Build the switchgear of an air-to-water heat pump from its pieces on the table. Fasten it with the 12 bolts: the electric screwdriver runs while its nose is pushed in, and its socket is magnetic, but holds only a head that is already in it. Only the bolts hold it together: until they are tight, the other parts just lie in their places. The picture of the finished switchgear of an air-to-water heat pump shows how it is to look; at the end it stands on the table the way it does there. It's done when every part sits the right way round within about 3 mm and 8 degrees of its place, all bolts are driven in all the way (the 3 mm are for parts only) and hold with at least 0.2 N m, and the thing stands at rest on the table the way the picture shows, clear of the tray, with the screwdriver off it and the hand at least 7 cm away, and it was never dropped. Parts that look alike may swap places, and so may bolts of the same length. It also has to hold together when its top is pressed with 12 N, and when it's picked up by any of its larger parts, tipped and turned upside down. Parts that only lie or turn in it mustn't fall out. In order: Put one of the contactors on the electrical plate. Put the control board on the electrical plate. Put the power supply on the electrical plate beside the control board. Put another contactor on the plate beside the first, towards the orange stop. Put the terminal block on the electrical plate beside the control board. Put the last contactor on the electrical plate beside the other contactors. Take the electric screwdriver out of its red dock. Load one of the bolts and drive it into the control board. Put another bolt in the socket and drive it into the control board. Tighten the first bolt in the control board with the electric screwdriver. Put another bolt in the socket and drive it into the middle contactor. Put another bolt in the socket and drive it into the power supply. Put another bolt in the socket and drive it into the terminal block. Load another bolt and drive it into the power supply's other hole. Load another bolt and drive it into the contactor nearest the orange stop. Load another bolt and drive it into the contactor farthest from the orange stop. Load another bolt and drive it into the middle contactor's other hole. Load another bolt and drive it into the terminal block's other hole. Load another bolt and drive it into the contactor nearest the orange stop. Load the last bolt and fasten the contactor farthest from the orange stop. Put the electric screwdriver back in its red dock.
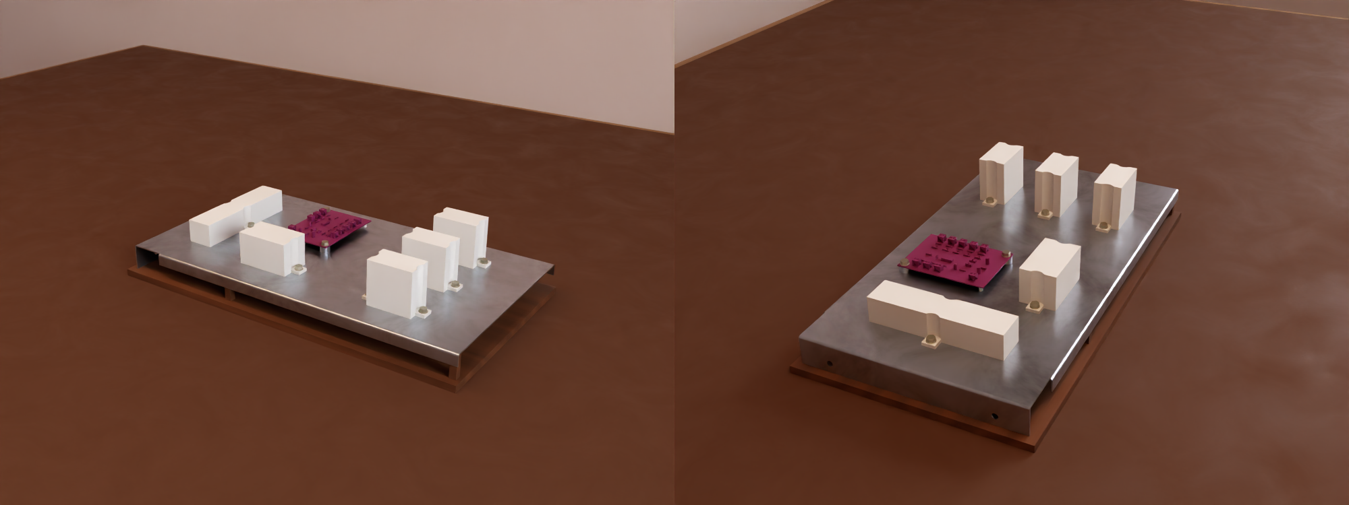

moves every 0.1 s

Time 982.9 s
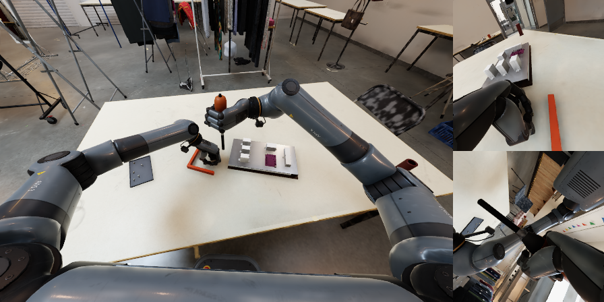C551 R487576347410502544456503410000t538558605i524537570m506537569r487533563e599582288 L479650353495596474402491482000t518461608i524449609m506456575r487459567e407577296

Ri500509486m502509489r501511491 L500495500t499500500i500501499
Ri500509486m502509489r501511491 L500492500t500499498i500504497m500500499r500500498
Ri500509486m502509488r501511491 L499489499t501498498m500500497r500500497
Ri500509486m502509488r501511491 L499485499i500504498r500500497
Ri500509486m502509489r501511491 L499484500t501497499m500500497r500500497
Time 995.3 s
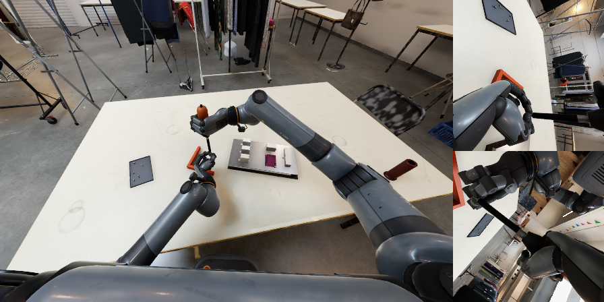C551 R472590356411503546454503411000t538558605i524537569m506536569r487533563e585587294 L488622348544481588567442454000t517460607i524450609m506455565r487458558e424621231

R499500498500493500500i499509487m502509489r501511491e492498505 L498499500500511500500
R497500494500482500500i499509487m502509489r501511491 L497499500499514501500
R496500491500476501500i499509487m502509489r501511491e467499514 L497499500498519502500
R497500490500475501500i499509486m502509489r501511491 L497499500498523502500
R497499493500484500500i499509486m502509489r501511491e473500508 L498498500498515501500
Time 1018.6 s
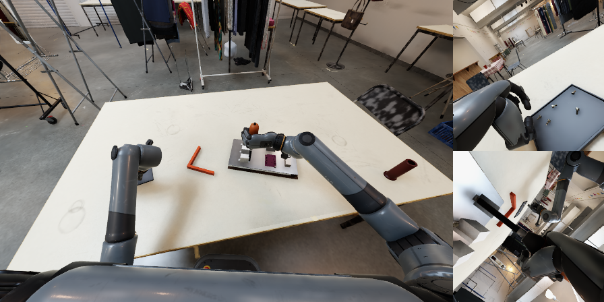C551 R522610364452502588412502452000t538558605i524537569m506536569r487533563e608598259 L405644327484598512594511531004t518468607i525439609m506456574r487460567e434623243

R500504501i499509487m502509489r501511491 L506510516504490496500
R499505501i499509487m502509489r501511491 L506510513504491497500
Ri499509487m502509489r501511491 L504509509503494498500
R500504500i499509487m502509489r501511491 L501508505
R500504500i499509487m502509489r501511491 L500507502
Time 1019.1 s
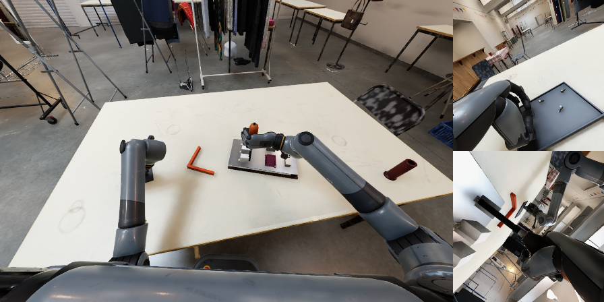C551 R522611365452503588412502452000t538558605i524537569m506536569r487533563e607598260 L407649334487598516590505544004t518468607i525439609m506456574r487460567e438623250

Ri499509487m502509489r501511491 L499507499
Ri499509487m502509489r501511491 L500505499
Ri499509487m502509489r501511491 L500502500
Ri499509487m502509489r501511491 Lt499500501
R500504500i499509487m502509489r501511491
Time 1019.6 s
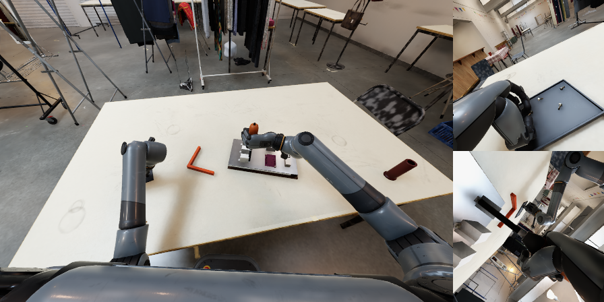C551 R522611365452503588412502452000t538558605i524537569m506536569r487533563e607598260 L407650334487598516590505543004t518467607i525439609m506456574r487460567e439623249

R500505500i499509487m502509489r501511491 Lt499496501i500504501
Ri499509487m502509489r501511491
R499504501i499509487m502509489r501511491 Lt500496500i500505500
Ri499509487m502509489r501511491 Lt500497500i500506499
Ri499509487m502509489r501511491 Li500506499
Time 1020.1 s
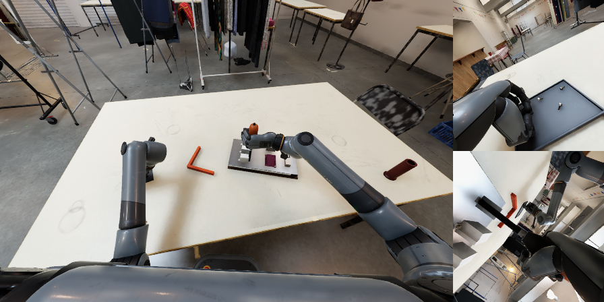C551 R522611365452503588412502452000t538558605i524537569m506536569r487533563e607598260 L407650334487598516590505543000t518463607i525445609m506456574r487460567e439623249

Ri499509487m502509489r501511491 Lt500498501
Ri499509487m502509489r501511491 Lt500497500i500502500
Ri499509487m502509489r501511491 Lt500501500i500500501
Ri499509487m502509489r501511491 Lt500500499i500502498r500500499
Ri499509487m502509489r501511491 Lt500499499i500504497m500500497r500500497
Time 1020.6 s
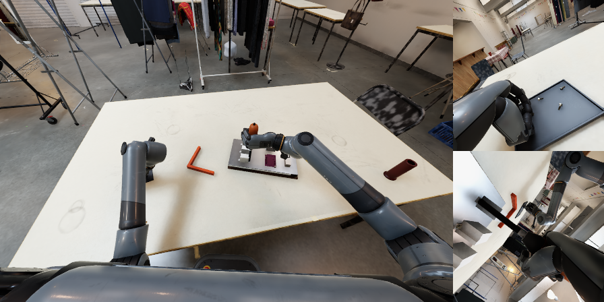C551 R522611365452503588412502452000t538558605i524537569m506536569r487533563e607598260 L407650334487598516590505543000t518461607i524449609m506456574r487460567e439623249

R500504500i499509487m502509489r501511491 L500500501t500498499i500503498
Ri499509487m502509489r501511491 L500497501t500497499m500500497r500500497
Ri499509487m502509489r501511491 L500494501m500500497r500500497
Ri499509487m502509489r501511491 L500491501m500500497r500500497
Ri499509487m502509489r501511491 L499489500m500500497r500500497
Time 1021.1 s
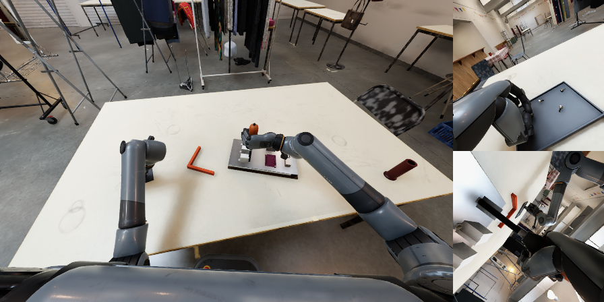C551 R522612365452503588412502452000t538558605i524537569m506536569r487533563e607598260 L407648334487598516590505543000t517461607i524449608m506456569r487460561e439623250

Ri499509487m502509489r501511491 L499487500m500500497
Ri499509487m502509489r501511491 L499487500m500500497r500499498
R499504500i499509487m502509489r501511491 L500488500m500499498
Ri499509487m502509489r501511491 L500492500r500499499
R500503500501501501500i499509487m502509488r501511490 L500496501t501498499r500499499
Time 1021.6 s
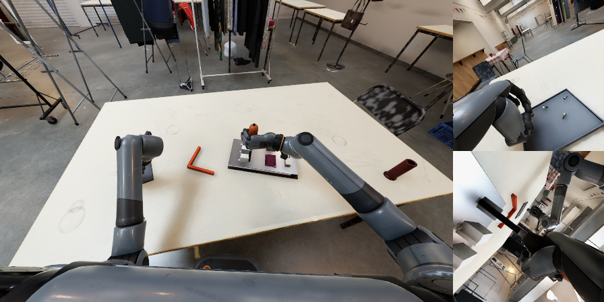C551 R522612365452503587413502452000t538558605i524537570m506537569r487533563e607599260 L407642334487598516590505543000t517461607i524449608m506456566r487459559e438623251

R500503500i499509487m502509488r501511490
Ri499509487m502509488r501511490
Ri499509487m502509488r501511490 Li500503499
Ri499509487m502509488r501511491
Ri499509487m502509488r501511491
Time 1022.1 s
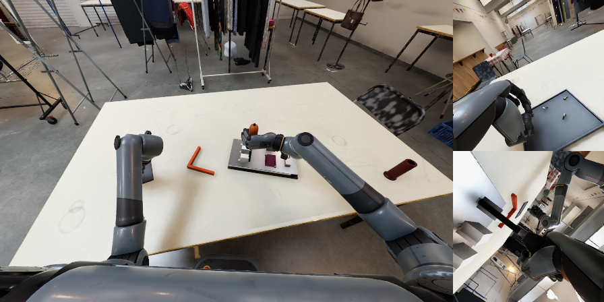C551 R522612365452503588412502452000t538558605i524537570m506536569r487533563e607599259 L407642334487598516590505543000t517461607i524450609m506455566r487458558e438623251

R500503500i499509487m502509488r501511491
Ri499509487m502509488r501511491
Ri499509487m502509489r501511491
Ri499509487m502509489r501511491
Ri499509487m502509489r501511491
Ri499509487m502509488r501511491
Ri499509487m502509488r501511490
Ri499509487m502509488r501511490
Ri499509487m502509489r501511491
Ri499509487m502509489r501511491 Lt502497499
Ri499509487m502509489r501511491
Ri499509487m502509489r501511491
Ri499509487m502509489r501511491
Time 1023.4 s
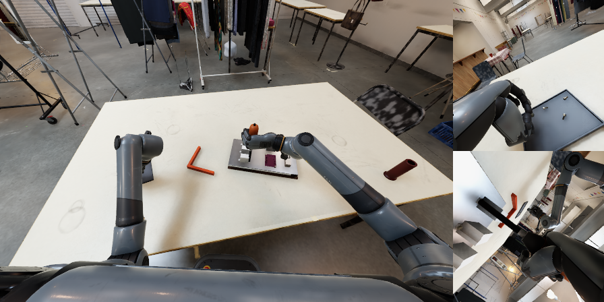C551 R522612365452503588412502452000t538558605i524537570m506536569r487533563e607599259 L407642334487598516590505543000t517461607i524450609m506455566r487458558e438623251

Ri499509487m502509489r501511491
Ri499509487m502509489r501511491
Ri499509487m502509489r501511491
Ri499509487m502509489r501511491
Ri499509487m502509489r501511491
Ri499509487m502509489r501511490
Ri499509487m502509489r501511490
Ri499509487m502509489r501511491
Ri499509487m502509489r501511491
Ri499509487m502509489r501511491
Ri499509487m502509488r501511491
Ri499509487m502509488r501511491
Ri499509487m502509489r501511491
Ri499509486m502509489r501511491
Ri499509486m502509489r501511491
Ri499509486m502509489r501511491
Ri499509487m502509489r501511491
Ri499509487m502509489r501511491
Ri499509487m502509489r501511491
Ri499509487m502509489r501511490
Ri499509487m502509489r501511490
Ri499509487m502509489r501511491
Ri499509487m502509489r501511491
Ri499509487m502509489r501511491
Ri499509487m502509489r501511491
Ri499509487m502509489r501511491
R500495499i499509487m502509489r501511491e501499499 L500496501t502497498e505500502
R501486498i499509487m502509489r501511491 L501492501e509500504
R500485498i499509486m502509489r501511491 L501484500e515500506
Ri499509487m502509489r501511491 L502476498e521499508
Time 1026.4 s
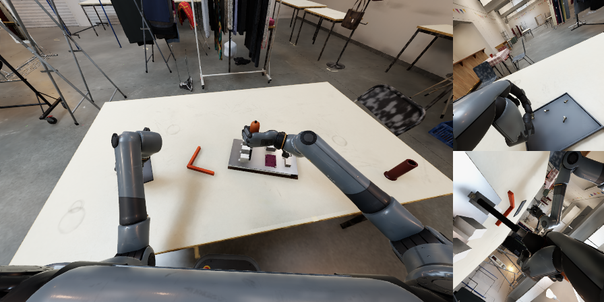C551 R522608364452502588412502452000t538558605i524537570m506536569r487533563e609597259 L407636334488598516590504543000t517461607i524450609m506455566r487458558e441623252

Ri499509487m502509489r501511491 L510473500505502501500
Ri499509487m502509489r501511491 L521475502512504503500
R500499500500500500500i499509487m502509489r501511491 L531484503519506506500e502504475
Ri499509487m502509489r501511491 L538494503524508507500i500502499e499505462
Ri499509487m502509489r501511491 L542500503525509505500
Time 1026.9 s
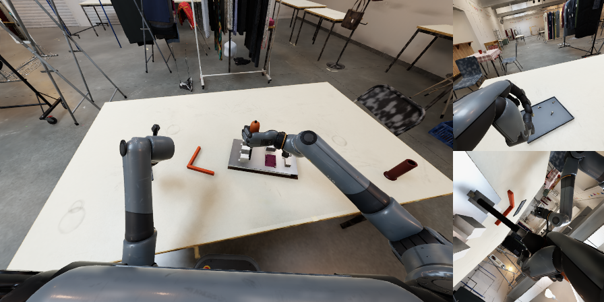C551 R522607364452501588412502452000t538558605i524537570m506536569r487533563e609597259 L421628336483587546594500534000t517461607i524450609m506455566r487458558e446624244

Ri499509487m502509489r501511491 L544500504526510503500e498501459
Ri499509487m502509489r501511491 L545500506527510500500e478498466
Ri499509486m502509489r501511491 L544501506526511497500e461496476
Ri499509486m502509489r501511491 L543504505524512493500e461494482
Ri499509487m502509489r501511491 L543505505523513490500
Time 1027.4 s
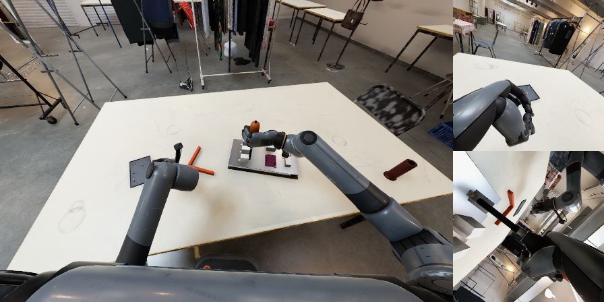C551 R522608364452501588412502452000t538558605i524537569m506536569r487533563e609597259 L446627341499556583598485512000t518461607i524450609m506455566r487458558e435623228

Ri499509487m502509489r501511491 L543504506522514488500
Ri499509487m502509489r501511491 L541503506521514486500
Ri499509487m502509489r501511491 L539503506518514484500
Ri499509487m502509489r501511491 L538504507516514482500
Ri499509487m502509489r501511491 L538504508515514480500
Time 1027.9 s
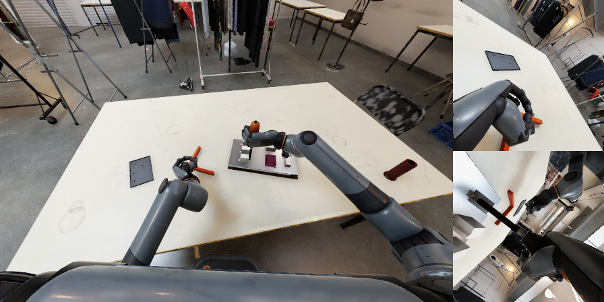C551 R522608364452501588412502452000t538558605i524537570m506536569r487533563e609597259 L470626344532519593588459478000t518461607i524450609m506455566r487458558e431621220

Ri499509487m502509489r501511491 L537504509513514479500t501496498
Ri499509487m502509489r501511491 L534503509511514480500
Ri499509487m502509489r501511491 L530502509510512482500
Ri499509487m502509489r501511491 L521502507507509487500
Ri499509487m502509489r501511491 L513501504505506492500
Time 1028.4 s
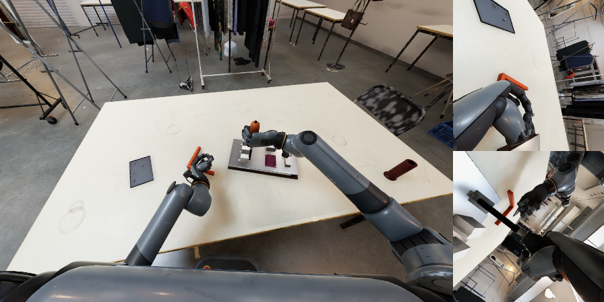C551 R522608364452501588412502452000t538558605i524537570m506536569r487533563e608597259 L486626347552490585565440453000t518461607i524450609m506455566r487458558e430621221

Ri499509487m502509489r501511491 L506501502503504496500
Ri499509487m502509489r501511491
Ri499509487m502509489r501511491
Ri499509487m502509489r501511491 L499499501500500500500
Ri499509487m502509489r501511491
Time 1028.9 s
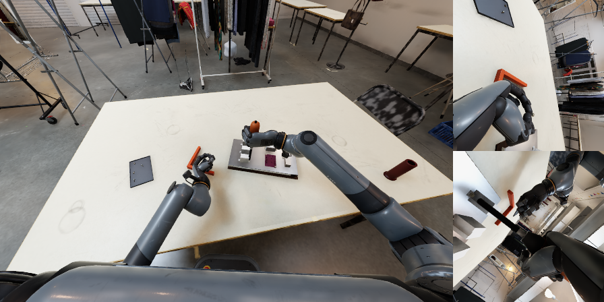C551 R522608364452501588412502452000t538558605i524537570m506536569r487533563e608597259 L487625347554487583562440450000t518461607i524450609m506455566r487458558e429621222

Ri499509487m502509489r501511491
Ri499509486m502509489r501511491
Ri499509486m502509489r501511491
Ri499509487m502509489r501511491
Ri499509487m502509489r501511491
Ri499509487m502509489r501511491
Ri499509487m502509489r501511491
Ri499509487m502509489r501511491
Ri499509487m502509489r501511491
Ri499509487m502509489r501511491
Ri499509487m502509489r501511491
Ri499509487m502509489r501511491
Ri499509487m502509489r501511491
Ri499509487m502509489r501511491
Ri499509487m502509489r501511491
Ri499509486m502509489r501511491
Ri499509486m502509489r501511491
Ri499509487m502509489r501511491
Ri499509487m502509489r501511491
Ri499509487m502509489r501511491
Ri499509487m502509489r501511491
Ri499509487m502509489r501511491
Ri499509487m502509489r501511491
Ri499509487m502509489r501511491
Ri499509487m502509489r501511491
Ri499509487m502509489r501511491 Lt500496498
Ri499509487m502509489r501511491
Ri499509487m502509489r501511491
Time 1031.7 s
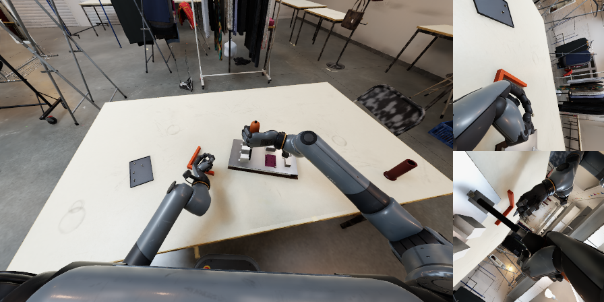C551 R522608364452501588412502452000t538558605i524537570m506536569r487533563e608597259 L487626348554487583562440450000t517460607i524450609m506455566r487458558e429621222

Ri499509487m502509489r501511491
Ri499509486m502509489r501511491
Ri499509486m502509489r501511491
Ri499509487m502509489r501511491
Ri499509487m502509489r501511491
Ri499509487m502509489r501511491
Ri499509487m502509489r501511491
Ri499509487m502509489r501511491
Ri499509487m502509489r501511491
Ri499509487m502509489r501511491
Ri499509487m502509489r501511491
Ri499509487m502509489r501511491
Ri499509487m502509489r501511491
Ri499509487m502509489r501511491
Ri499509487m502509489r501511491
Ri499509486m502509489r501511491
Ri499509486m502509489r501511491
Ri499509487m502509489r501511491 Lt502496498
Ri499509487m502509489r501511491
Ri499509487m502509489r501511491
Ri499509487m502509489r501511491
Ri499509487m502509489r501511491 Li500503499
Ri499509487m502509489r501511491
Ri499509487m502509489r501511491
Ri499509487m502509489r501511491
R500498500i499509487m502509489r501511491
R500493499i499509487m502509489r501511491
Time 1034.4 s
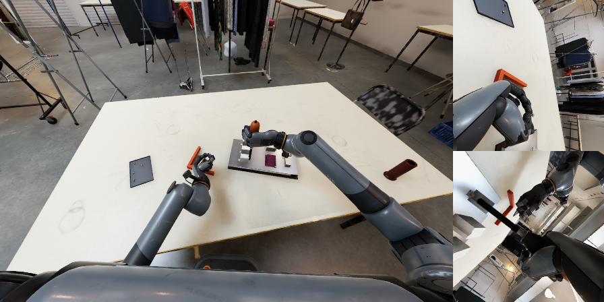C551 R522607364452501588412502452000t538558605i524537570m506536569r487533563e609597259 L487626348554487583562440450000t517460607i524450609m506455566r487458558e429621222

R500485499i499509487m502509489r501511491
R499477500i499509486m502509489r501511491e510485507 L500500499
R494473499499498499500i499509486m502509489r501511491
R480475497499493500500i499509487m502509489r501511491
R468480494499489500500i499509487m502509489r501511491e491496522
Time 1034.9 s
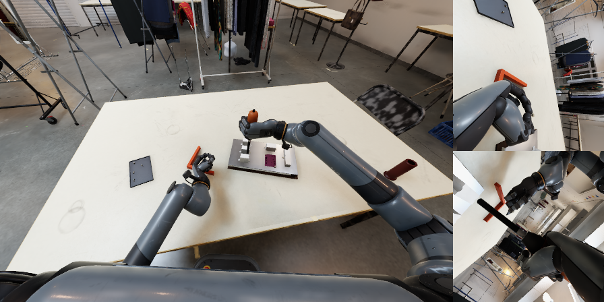C551 R516595363446501584416502446000t538558605i524537570m506536569r487533563e611592264 L487625347554487583562440450000t517460607i524450609m506455566r487458558e429621222

R459485492499486500500i499509487m502509489r501511491
R457487491500485499500i499509487m502509489r501511491e481500528
R456489490500484499500i499509487m502509489r501511491
R457489491499484500500i499509487m502509489r501511491e476499529
R457490491499484500500i499509487m502509489r501511491
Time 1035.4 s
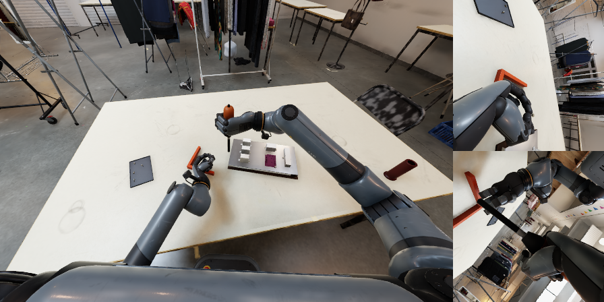C551 R492589359425501566434502425000t538558605i524537570m506536569r487533563e600593278 L487626347554487583562440450000t517460607i524450609m506455566r487458558e429621222

R457490492499485499500i499509487m502509489r501511491
R458490493499486499500i499509487m502509489r501511491e470494528
R462493494499487500500i499509487m502509489r501511491
R472499496500490500500i499509486m502509489r501511491
R482504498500494499500i499509486m502509489r501511491
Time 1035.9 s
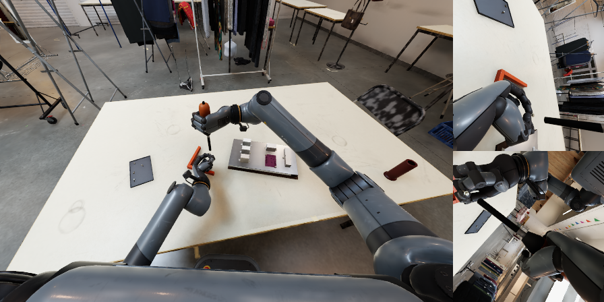C551 R473587355412501547453502412000t538558605i524537569m506536569r487533563e584591290 L487626347554487583562440450000t517460607i524450609m506455566r487458558e429621222

R493507499i499509487m502509489r501511491
R500508499i499509487m502509489r501511491e500500500
Ri499509487m502509489r501511491
Ri499509487m502509489r501511491
Ri499509487m502509489r501511491
Ri499509487m502509489r501511491
Ri499509487m502509489r501511491
Ri499509487m502509489r501511491
Ri499509487m502509489r501511491
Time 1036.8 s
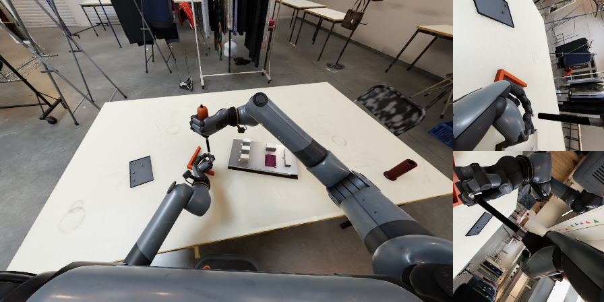C551 R472589355411502546454502411000t538558605i524537570m506536569r487533563e582592291 L487626347554487583562440450000t517460607i524450609m506455566r487458558e429621222

Ri499509487m502509489r501511491
Ri499509487m502509489r501511491
Ri499509487m502509489r501511491
Ri499509487m502509489r501511491
Ri499509487m502509489r501511491
Ri499509486m502509489r501511491
Ri499509486m502509489r501511491
Ri499509487m502509489r501511491
Ri499509487m502509489r501511491
Ri499509487m502509489r501511491
Ri499509487m502509489r501511491
Ri499509487m502509489r501511491
Ri499509487m502509489r501511491
Ri499509487m502509489r501511491
Ri499509487m502509489r501511491
Ri499509487m502509489r501511491
Ri499509487m502509489r501511491
Ri499509487m502509489r501511491
Ri499509487m502509489r501511491
Ri499509487m502509489r501511491
Ri499509487m502509489r501511491
Ri499509487m502509489r501511491
Ri499509486m502509489r501511491 L500498500501500501500
Ri499509486m502509489r501511491 L500496500503500501500
Ri499509487m502509489r501511491 L500496499504500501500
Ri499509487m502509489r501511491 L501496498504500502500
Ri499509487m502509489r501511491 L501495499504500502500
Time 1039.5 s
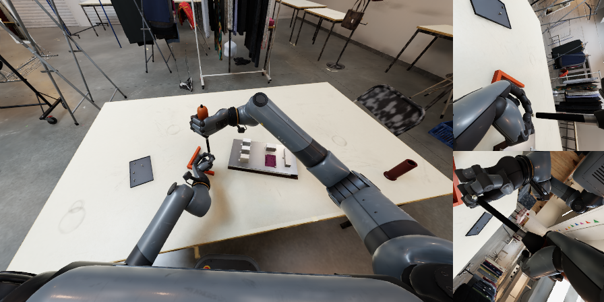C551 R472589355411502546454502411000t538558605i524537570m506536569r487533563e582592291 L487624347554484583564444447000t517460607i524450609m506455566r487458558e430621221

Ri499509487m502509489r501511491 L501496499504500502500
Ri499509487m502509489r501511491 L500497499
Ri499509487m502509489r501511491 L500497500
Ri499509487m502509489r501511491 L499497500
Ri499509487m502509489r501511491 L498498499
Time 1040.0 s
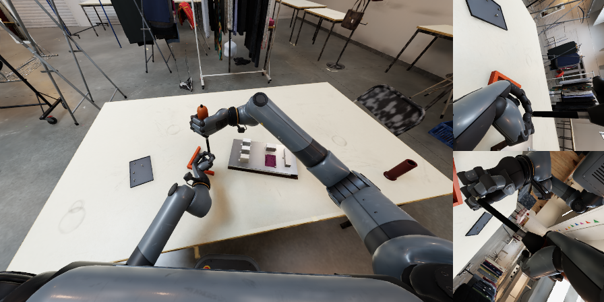C551 R472589355411502546454502411000t538558605i524537570m506536569r487533563e582592291 L487623347554482582565447446000t517460607i524450609m506455566r487458558e431621220

Ri499509487m502509489r501511491 L498499500
Ri499509487m502509489r501511491 L499499502
Ri499509487m502509489r501511491 L500499503
Ri499509486m502509489r501511491 L500499503
Ri499509486m502509489r501511491 L501499501
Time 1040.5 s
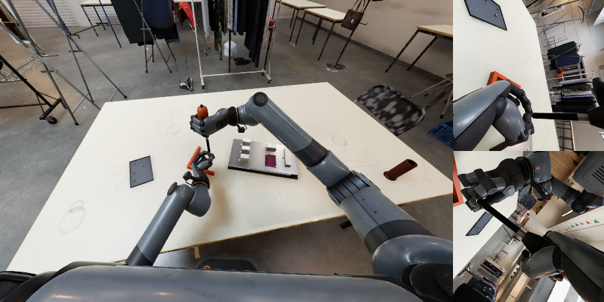C551 R472589356411502546454503411000t538558605i524537570m506536569r487533563e582592291 L487623348554482582565447446000t517460607i524450609m506455566r487458558e430621221

Ri499509487m502509489r501511491 L502499500
Ri499509487m502509489r501511491 L503499498
Ri499509487m502509489r501511491 L502499497
R500500500499500500500i499509487m502509489r501511491 L499498498500504500500
R499500499500498500500i499509487m502509489r501511491 L497499500500509500500
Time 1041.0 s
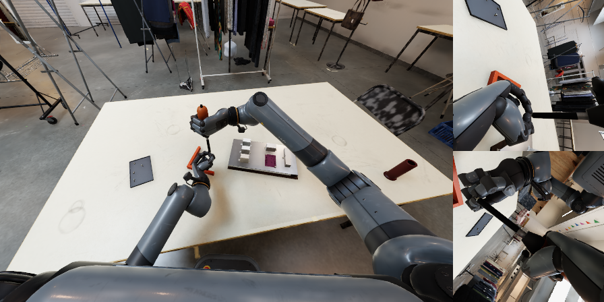C551 R472589355411502546454502411000t538558605i524537570m506536569r487533563e582591291 L487622347556482581564447444000t517460607i524450609m506455566r487458558e428621221

R497500497500490500500i499509487m502509489r501511491 L497499501499513500500
R496499493500481500500i499509487m502509489r501511491 L497499502498515501500
R497499492500477500500i499509487m502509489r501511491 L498499502499518502500e438472538
R498500492500477500500i499509487m502509489r501511491 L499499501499520502500e427452556
R499499495500486500500i499509487m502509489r501511491 L498500501498513502500e444453551
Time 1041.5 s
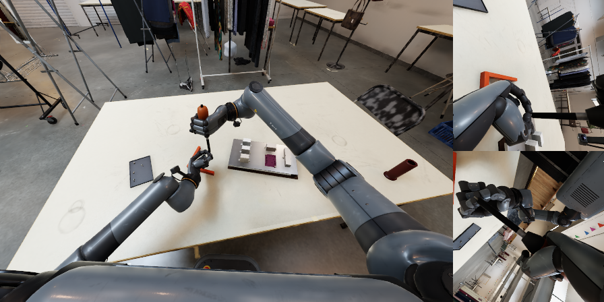C551 R471589352401502516484502401000t538558605i524537569m506536569r487533563e572587298 L487622346577485561546446429000t517460607i524449609m506455566r487458558e399607238

R500499499500499500500i499509487m502509489r501511491 L497499500498501502500
R502499503500510500500i499509487m502509489r501511491 L501499498499491502500e508508499
R503498505500517500500i499509487m502509489r501511491 L503498497500484501500
R503499507500521499500i499509487m502509489r501511491e526509485 L502499497500479500500
R504500509500523499500i499509487m502509489r501511491 L502499498500477500500
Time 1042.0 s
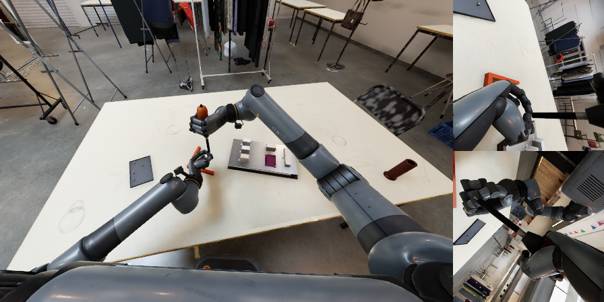C551 R471589354406502534466502406000t538558605i524537570m506536569r487533563e578590294 L486622347566487574558446439000t517460607i524450609m506455566r487458558e403610240

R505501509500523500500i499509487m502509489r501511491 L502500498500476500500
R506500508500523500500i499509487m502509489r501511491e526503485 L503500498500476500500e549524492
R507501507501525500500i499509487m502509489r501511491 L503499498500475500500
R508501507501526499500i499509487m502509489r501511491e531483493 L503498499500474500500
R507500503501516500500i499509487m502509489r501511491e523482498 L502498499500483500500
